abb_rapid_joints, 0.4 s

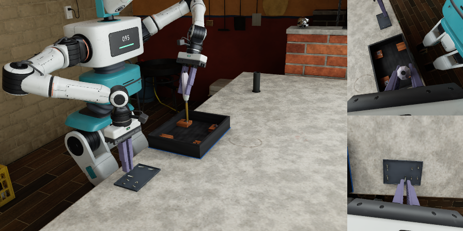R joints 85 75 -103 114 -99 74 46, 380 -361 41, 0 0 -100, -9 -100 0, 10. L joints 124 41 -128 118 -52 48 131, 373 79 178, -9 -42 -90, -98 22 -1, 28. Torso joints 333. Base. Camera 1050 -1151 637, -48 80 -38, 87 49 -5
T_ROB_R: MoveAbsJ [85.1,74.7,-103.4,114.4,-99.1,74.1,46.4], vmax, fine, tool0;
T_ROB_R: g_MoveTo 9.7;
T_ROB_L: MoveAbsJ [124.2,40.6,-128.2,117.7,-52.2,47.6,131.0], vmax, fine, tool0;
T_ROB_L: g_MoveTo 28.1;
Set_torso [333.4];
Set_base [0.0,0.0,0.0];

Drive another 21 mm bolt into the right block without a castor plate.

T_ROB_R: MoveAbsJ [82.7,73.3,-104.4,112.5,-100.7,71.1,46.5], vmax, fine, tool0;
T_ROB_R: g_MoveTo 9.8;
T_ROB_L: MoveAbsJ [121.7,40.9,-127.4,117.7,-54.6,47.2,132.1], vmax, fine, tool0;
T_ROB_L: g_MoveTo 0.0;
Set_torso [334.2];
Set_base [0.0,-0.1,0.0];
